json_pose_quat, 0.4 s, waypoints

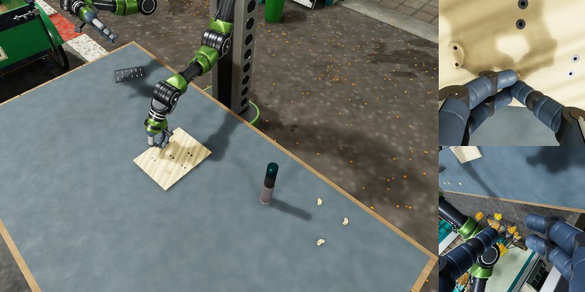R 550 -72 270, -29 71 -64, -34 -70 -63, 26, tips 0 -22 146, 12 21 147, -12 21 147. L 669 354 29, 0 0 -100, 100 3 0, 0, tips 0 7 144, 12 -4 146, -12 -6 146. Base. Camera 1050 1079 992, -44 -45 -78, -71 70 0
{"right": {"position": [0.550, -0.072, 0.270], "rotation": [0.372, -0.899, 0.103, 0.207], "gripper": 0.026, "thumb": [0.000, -0.022, 0.146], "index": [0.012, 0.021, 0.147], "middle": [-0.012, 0.021, 0.147]}, "left": {"position": [0.669, 0.354, 0.029], "rotation": [0.002, -0.696, -0.718, -0.001], "gripper": 0.000, "thumb": [0.000, 0.007, 0.144], "index": [0.012, -0.004, 0.146], "middle": [-0.012, -0.006, 0.146]}, "base": [0.000, 0.000, 0.000]}

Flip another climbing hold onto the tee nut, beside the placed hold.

{"right": {"index": [0.012, 0.020, 0.147], "middle": [-0.012, 0.020, 0.147]}, "left": {"position": [0.668, 0.354, 0.026], "rotation": [0.000, -0.696, -0.718, -0.002], "gripper": 0.008, "thumb": [0.000, 0.016, 0.146], "index": [0.012, -0.014, 0.146], "middle": [-0.012, -0.014, 0.147]}}
